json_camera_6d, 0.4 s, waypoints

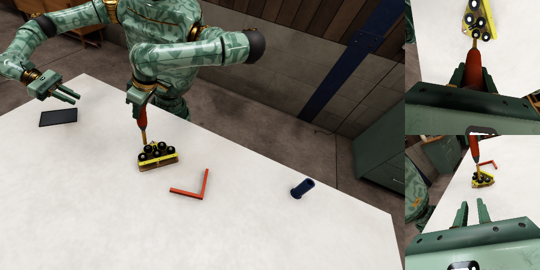R -486 -137 708, 83 46 33, -16 75 -64, 22. L -217 -81 646, -36 56 75, -28 70 -66, 36. Base. Camera 711, 14 -64 -75
{"right": {"position": [-0.486, -0.137, 0.708], "rotation": [0.540, -0.479, -0.692, -0.158, 0.750, -0.642], "gripper": 0.022}, "left": {"position": [-0.217, -0.081, 0.646], "rotation": [0.892, 0.442, 0.092, -0.280, 0.700, -0.657], "gripper": 0.036}, "base": [0.000, 0.000, 0.000]}

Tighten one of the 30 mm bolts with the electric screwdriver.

{"right": {"position": [-0.486, -0.137, 0.708], "rotation": [0.541, -0.479, -0.691, -0.158, 0.750, -0.643], "gripper": 0.022}, "left": {"position": [-0.207, -0.074, 0.650], "rotation": [0.892, 0.442, 0.091, -0.280, 0.700, -0.658], "gripper": 0.027}, "base": [0.000, 0.000, 0.000]}
